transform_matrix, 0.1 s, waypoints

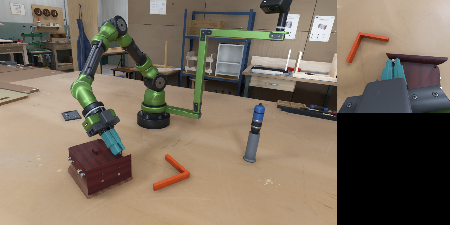R 450 127 103, 9 69 -72, 99 -13 -1, 6. Camera 928 512 450, -85 -39 -35, -44 90 5
matrix: 0.099 0.991 0.088 0.450 0.709 -0.132 0.692 0.127 0.698 -0.007 -0.716 0.103; gripper: 0.006

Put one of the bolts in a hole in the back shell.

matrix: 0.100 0.991 0.087 0.450 0.711 -0.133 0.690 0.127 0.696 -0.007 -0.718 0.097; gripper: 0.000
